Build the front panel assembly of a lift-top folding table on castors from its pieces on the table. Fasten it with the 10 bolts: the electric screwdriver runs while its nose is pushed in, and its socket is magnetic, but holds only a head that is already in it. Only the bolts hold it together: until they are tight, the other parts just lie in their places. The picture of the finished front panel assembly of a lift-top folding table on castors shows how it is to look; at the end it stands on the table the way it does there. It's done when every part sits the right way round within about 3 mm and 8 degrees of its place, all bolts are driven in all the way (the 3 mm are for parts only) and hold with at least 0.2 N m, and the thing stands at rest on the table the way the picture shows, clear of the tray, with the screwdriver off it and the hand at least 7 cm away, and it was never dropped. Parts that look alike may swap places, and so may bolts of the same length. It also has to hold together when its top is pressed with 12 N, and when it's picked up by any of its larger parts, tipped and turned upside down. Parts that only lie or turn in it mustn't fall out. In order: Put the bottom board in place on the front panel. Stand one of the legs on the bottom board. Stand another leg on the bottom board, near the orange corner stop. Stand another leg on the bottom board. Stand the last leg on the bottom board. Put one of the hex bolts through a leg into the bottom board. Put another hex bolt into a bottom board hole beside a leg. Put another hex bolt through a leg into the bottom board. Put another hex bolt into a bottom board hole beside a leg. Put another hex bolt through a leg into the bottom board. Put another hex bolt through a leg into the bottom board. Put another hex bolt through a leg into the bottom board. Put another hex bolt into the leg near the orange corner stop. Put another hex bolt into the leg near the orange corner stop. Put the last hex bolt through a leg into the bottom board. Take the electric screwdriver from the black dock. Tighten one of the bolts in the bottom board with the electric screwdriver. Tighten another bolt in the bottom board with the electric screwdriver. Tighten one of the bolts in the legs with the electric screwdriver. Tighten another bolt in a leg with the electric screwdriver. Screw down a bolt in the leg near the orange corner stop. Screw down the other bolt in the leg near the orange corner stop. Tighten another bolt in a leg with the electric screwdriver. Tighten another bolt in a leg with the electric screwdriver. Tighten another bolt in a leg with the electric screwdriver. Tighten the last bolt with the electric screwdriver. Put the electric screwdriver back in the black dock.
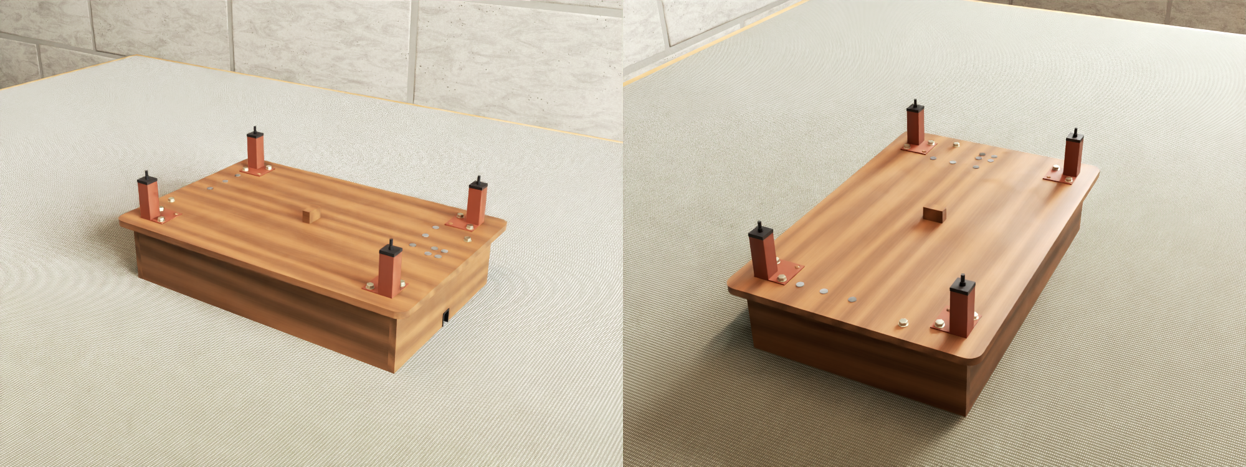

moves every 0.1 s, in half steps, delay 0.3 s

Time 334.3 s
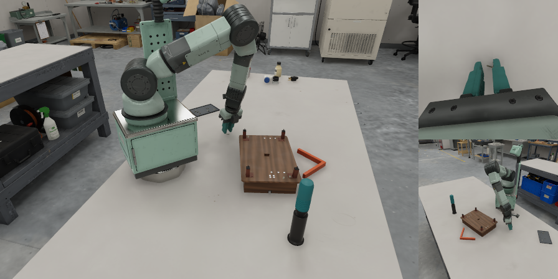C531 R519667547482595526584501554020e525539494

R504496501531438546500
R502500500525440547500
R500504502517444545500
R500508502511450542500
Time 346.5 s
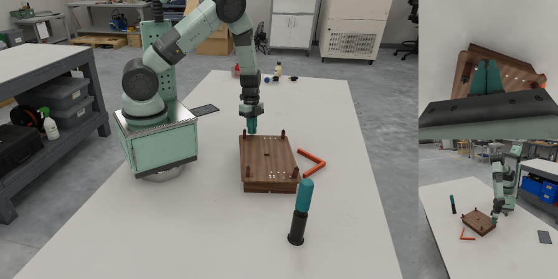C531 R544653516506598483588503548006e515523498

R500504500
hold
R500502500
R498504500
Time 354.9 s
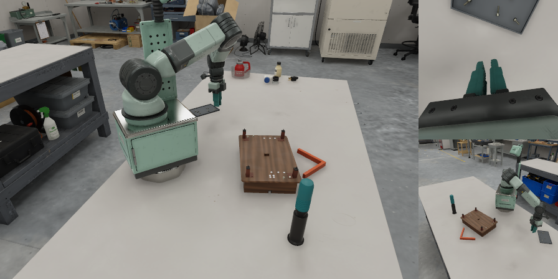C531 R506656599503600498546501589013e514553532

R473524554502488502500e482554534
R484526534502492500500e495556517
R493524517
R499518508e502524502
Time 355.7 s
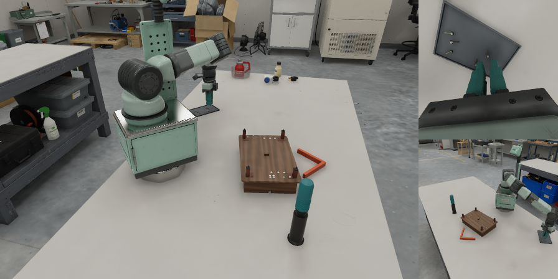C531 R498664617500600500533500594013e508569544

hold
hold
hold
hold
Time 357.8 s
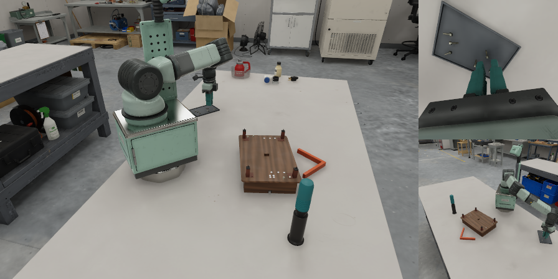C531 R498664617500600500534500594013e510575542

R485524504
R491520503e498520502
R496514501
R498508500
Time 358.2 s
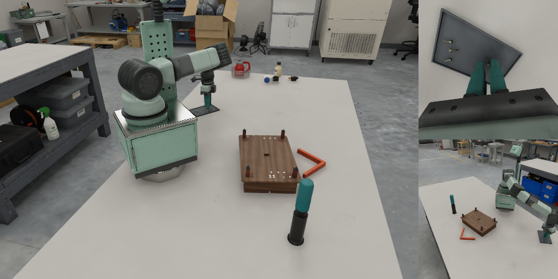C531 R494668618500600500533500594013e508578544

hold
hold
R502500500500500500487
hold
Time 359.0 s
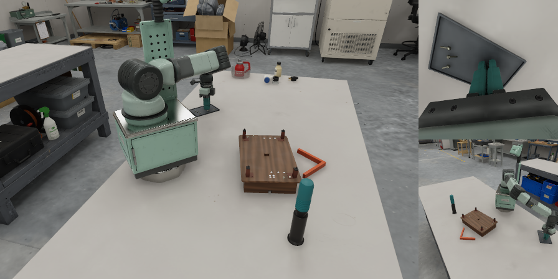C531 R494671618500600500533500594006e508581544

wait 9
R500496500
R500480498e507494493
R503462492500498500500
R511458467500496500500
R522462441500492500500
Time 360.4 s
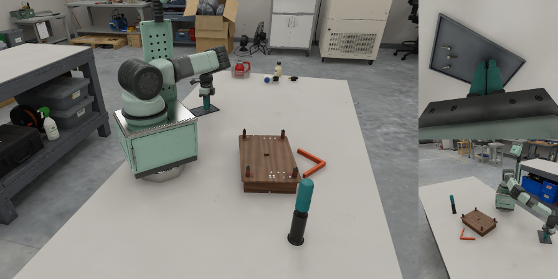C531 R494669618500600500533500595006e508580544

R529478420500488502500e556468430
R534494404500486502500
R539504397498486500500e553480413
R539506395498486500500
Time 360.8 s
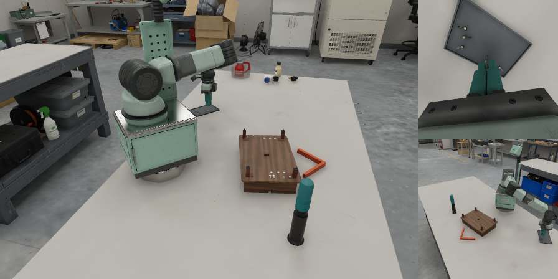C531 R497662609501600501528499596006e514573537

R539504395498486500500
R539504397500486502500e535482408
R536504401500484502500
R534504402498486500500e523488410
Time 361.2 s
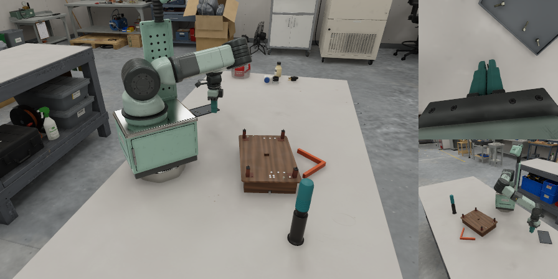C531 R505662586501600500518500598006e525568519

R535504408498488500500
R534504414500488500500
R528508430500490500500
R521516443498492500500
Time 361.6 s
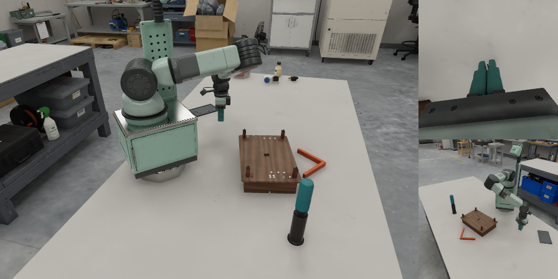C531 R514663562500600500505500600006e533564493

R517526460498494500500e505516468
R508534477
R502530490
R501522496
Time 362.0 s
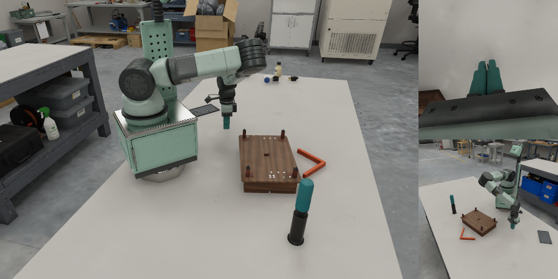C531 R519667549500600500499500600006e534563482

R500512498
hold
hold
hold
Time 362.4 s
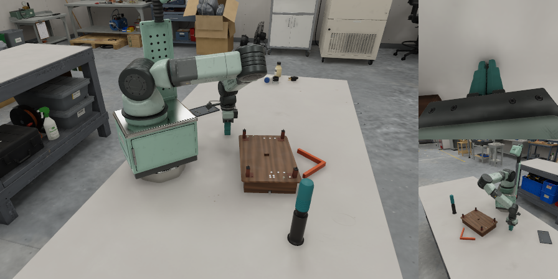C531 R520672547500600499499501600006e534567482

hold
hold
hold
R500500500500498500514
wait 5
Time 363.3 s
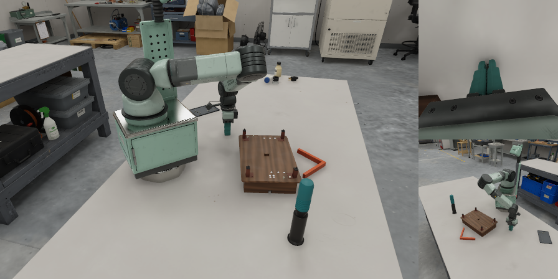C531 R520672547500600499498501600015e534567482

R500498502501500504500
R500494502500500512500
R502490500498500522500
R500488498498502534500
R500486498499502542500e503546470
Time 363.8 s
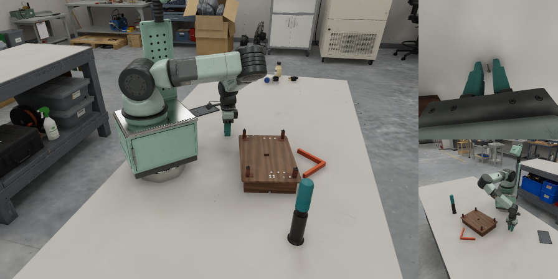C531 R520672547499600500498500600020e534567481

R500488498498500550500
R500492502499500555500
R500494502499500555500
R500494500499500555500e493576515
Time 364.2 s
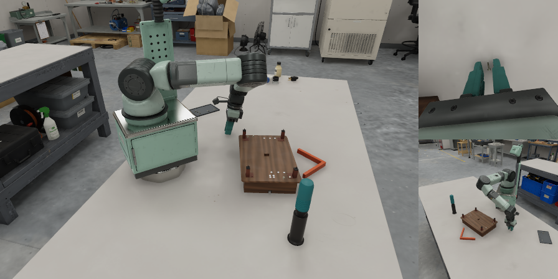C531 R520669547471596499499501600020e535576475

R500496500499500555500
R500500500500500551500
R502502502499498546500
R502502500498498540500
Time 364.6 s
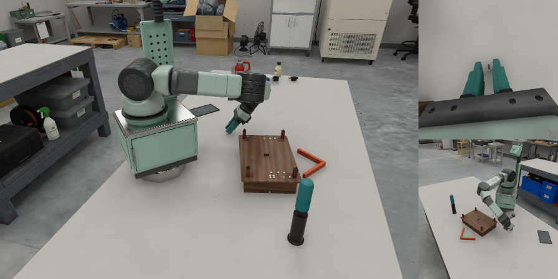C531 R520667547434575499499500600020e534592478

R502504500498500534500e485532552
R502504500500500526500
R502502500499500518500e490514535
R500502498498500510500
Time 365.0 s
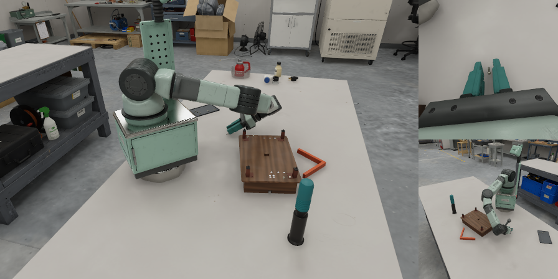C531 R520667547414551498498500600020e531602486

R500502500499500506500
Re498498514
R500502500
hold
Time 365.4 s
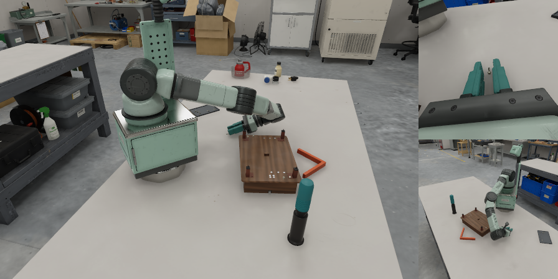C531 R521667547407537498498500600020e529606495

hold
hold
hold
hold
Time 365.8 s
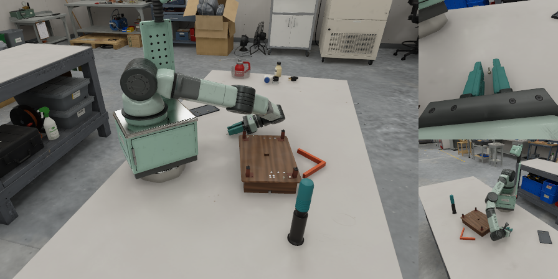C531 R521668547407537498498500600020e529605496

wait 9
R498502500500498500500e501494508
R494502499
R496504499e501492508
hold
R500504500
hold
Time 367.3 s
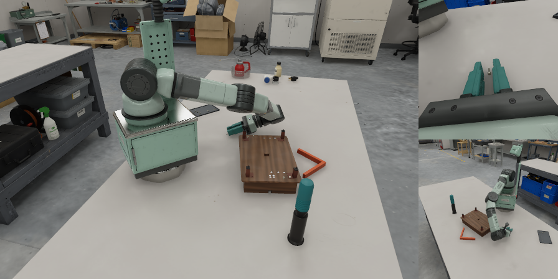C531 R520668547407537498497500600020e529603497

R500502500
R500502500
R500500500
hold
hold
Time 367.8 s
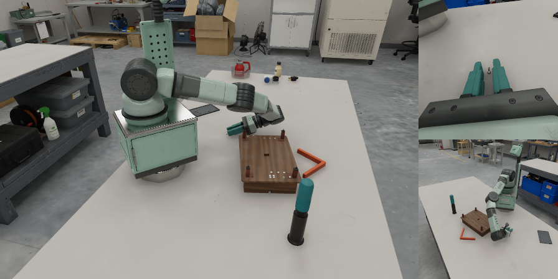C531 R520669547407537498497500600020e529603498

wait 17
R500500500500500500480
hold
hold
hold
hold
hold
hold
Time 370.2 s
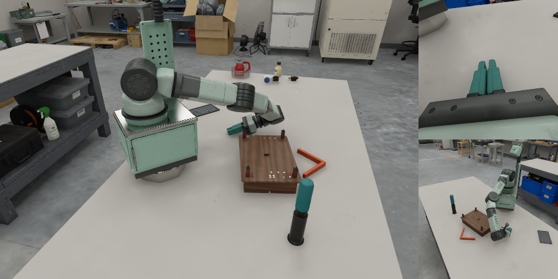C531 R520669547407537498497500600006e529603497

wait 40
R500486498
R500466498
R506446491501504496500
R511430482499510492500
R522418467498516486500
R527416458499520480500e514402401
R535424445498524475500
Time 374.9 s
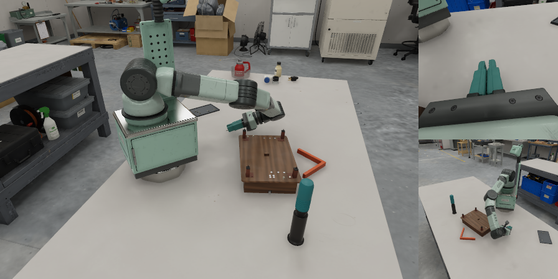C531 R520662546407538498498500600006e532597493

R542436432495530471500
R549454421491534466500e476400389
R552474415488536464500
R557490410486538463500
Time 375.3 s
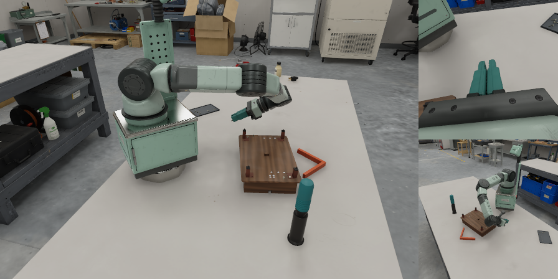C531 R527643535417554513516500599006e534570466

R560502404482540463500e452422421
R558506404478540464500
R558504404475540466500
R558502404473540467500e456432471
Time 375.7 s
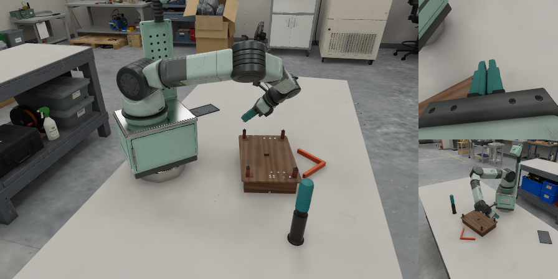C531 R539638516441576527543502590006e525551446

R559500400471540469500
R557500400468540472500
R557502398466540474500
R555504398465540478500e488462524
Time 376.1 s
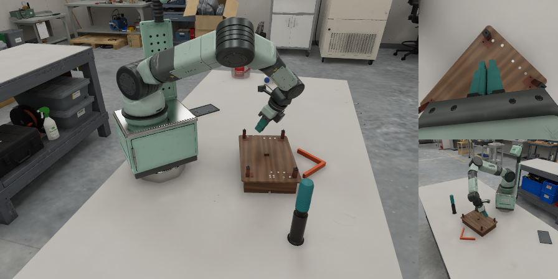C531 R551639494471593524570503572006e515536439

R553504399462540482500
R551512401462538484500
R543522412467532489500e521508534
R534534430473526492500
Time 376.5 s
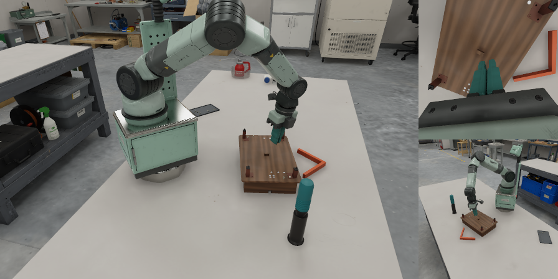C531 R564640471493600504589504545006e512527445

R519546457483516495500
R510544475490506498500
R504532488496502499500
R501520496
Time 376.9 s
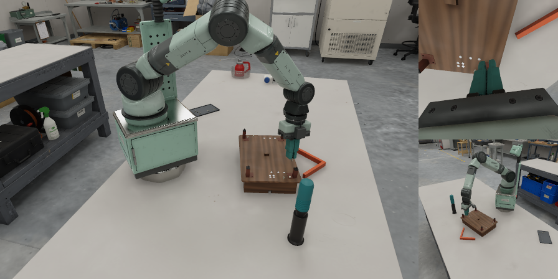C531 R572645454499599483597504523006e517531450

R500510500
R500504500
R500504500
hold
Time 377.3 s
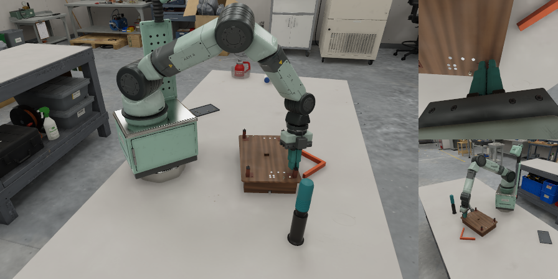C531 R573651451500598480598505521006e519534451

hold
hold
hold
hold
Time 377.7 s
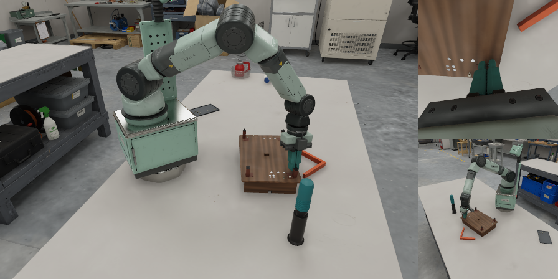C531 R573652451500598480598505521006e519534451

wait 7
R500502500502500500500
hold
R500502500
R500504500
R500504500
R500502500
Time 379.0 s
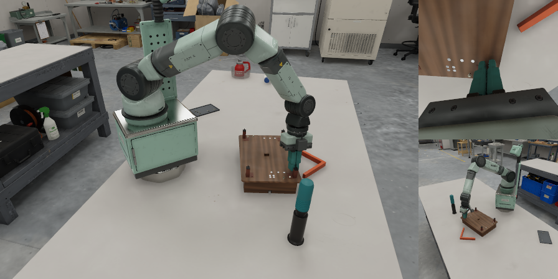C531 R573652452499598481598505521006e519535450

R500502500
hold
R500502500
R500504500
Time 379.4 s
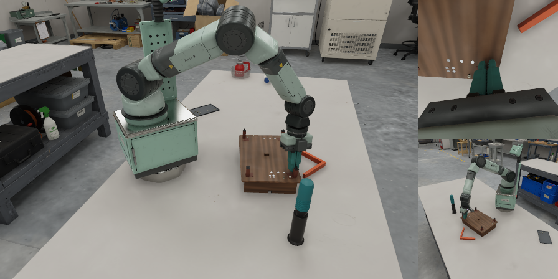C531 R573653452499598481598505521006e520535451

R500508500
R500500500
hold
hold
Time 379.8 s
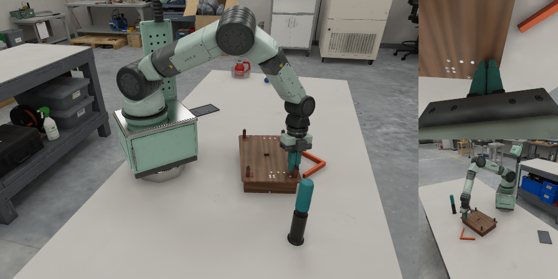C531 R573653452499598481598505521006e520535451

hold
hold
hold
hold
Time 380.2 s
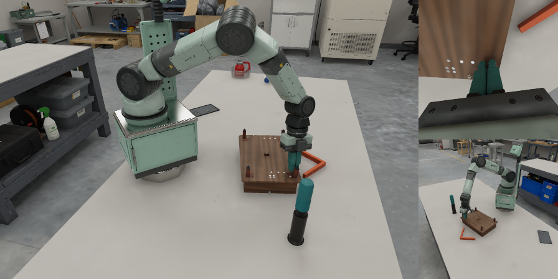C531 R573653452499598481598505521006e520535451

hold
hold
hold
hold
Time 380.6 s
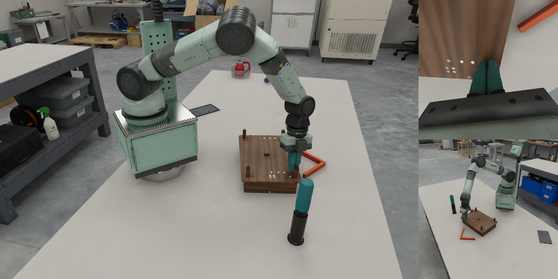C531 R573653452499598481598505521006e520535451

hold
hold
R500502500
hold
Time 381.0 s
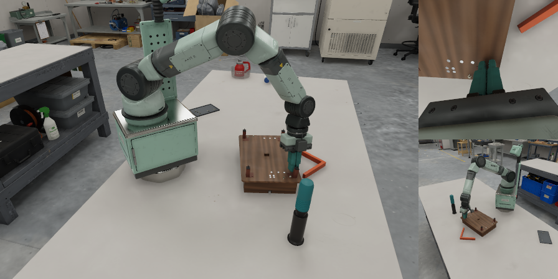C531 R573653452499598481598505521006e520535451

R500504500
hold
hold
R502504500
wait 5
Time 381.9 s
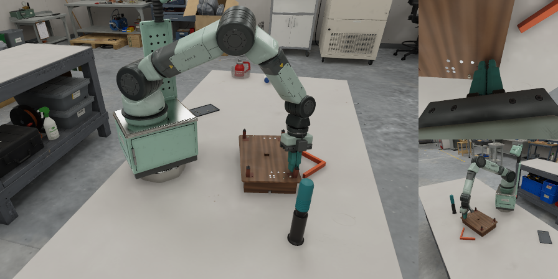C531 R573653452499598481598505521006e520535451

R500502500
hold
R500504500
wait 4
Re511486558
hold
hold
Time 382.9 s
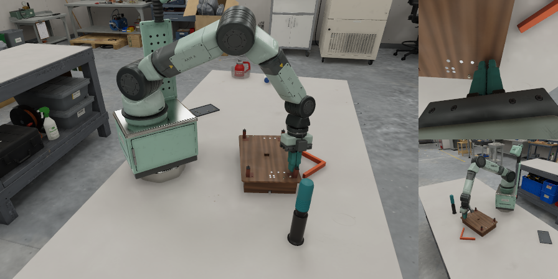C531 R573653452499598481598505521006e520535451

hold
hold
hold
hold
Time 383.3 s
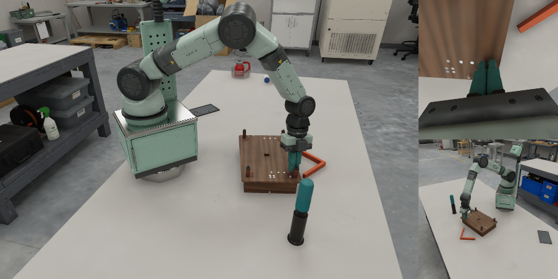C531 R573653452500598481598505521006e521533458

hold
R500502500
hold
hold
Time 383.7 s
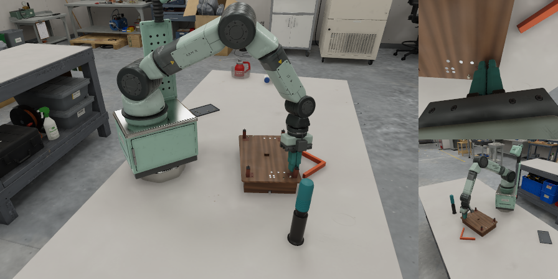C531 R573653452500598481598505521006e521533458

hold
R498504498
hold
R498502498
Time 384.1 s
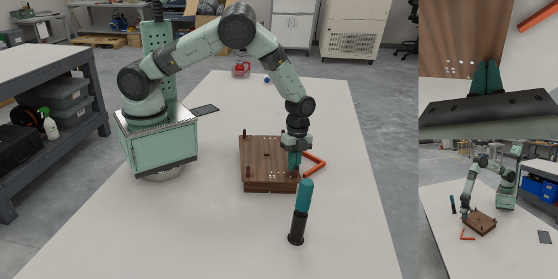C531 R573653452499598481598505521006e521533458

R500502498
hold
R502504500
hold
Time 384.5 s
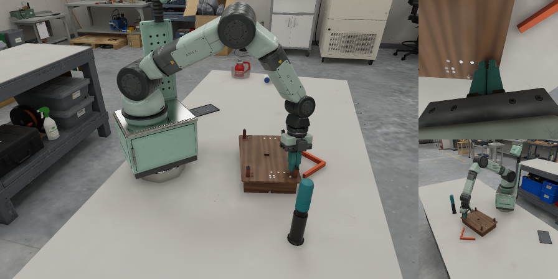C531 R573653452500598481598505521006e521533458

R500502502
hold
R498502502
hold
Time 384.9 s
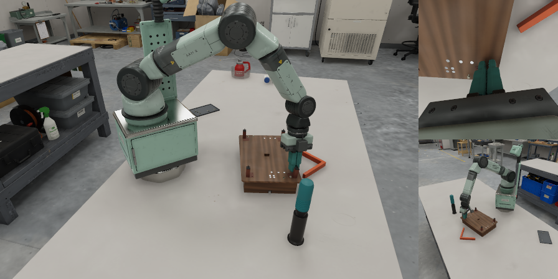C531 R573653452499598481598505521006e521533458

R498504500
hold
R498502498
hold
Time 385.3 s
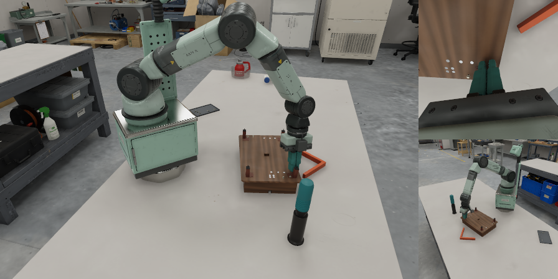C531 R573653452500598481598505521006e521533458

R500502500
hold
R500504500
hold
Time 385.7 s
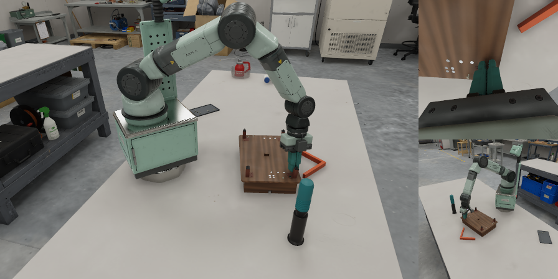C531 R573653451499598481598505521006e521533458

hold
hold
hold
hold
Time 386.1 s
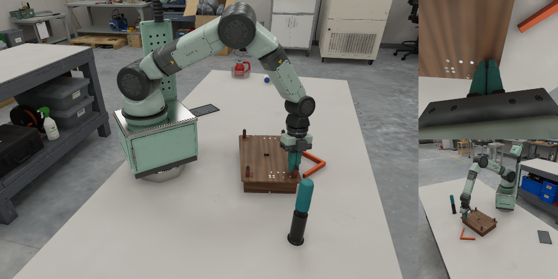C531 R573653451499598481598505521006e521533458

Re510494573
hold
hold
hold
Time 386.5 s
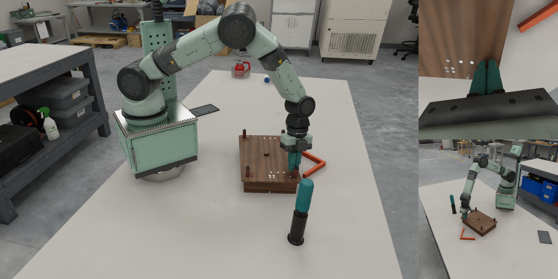C531 R573653451499598482598505521006e522532465

hold
hold
hold
hold
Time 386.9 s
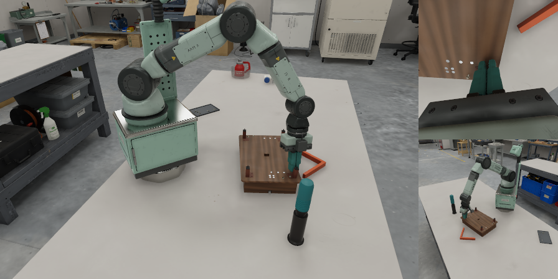C531 R573653452500598481598504521006e522532467

R500502500
hold
hold
R500504500
